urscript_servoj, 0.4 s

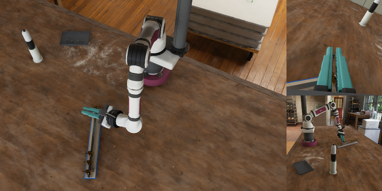R joints -17 59 107 -97 89 -55, 363 -121 834, 4 -94 -34, -96 -13 25, 6. Camera 763 382 1848, -48 -27 -84, -49 87 -1
servoj([-0.2960, 1.0252, 1.8694, -1.6899, 1.5456, -0.9670])
rq_move(237)

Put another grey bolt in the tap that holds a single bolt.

servoj([-0.4286, 1.0525, 1.9851, -2.1149, 1.5674, -0.6646])
rq_move(234)
